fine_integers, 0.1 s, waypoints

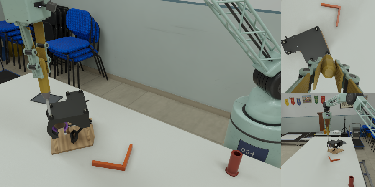R 669 -672 1134, 1 2 -100, 92 39 2, 32. Base. Camera 1096 11 1461, -73 -47 -49, -55 83 2
66872,-67207,113395,-17265,-26196,-360,3155,0,0,0

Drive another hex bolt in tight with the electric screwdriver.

66796,-67043,112795,-17201,-26101,-523,0,6,59,3
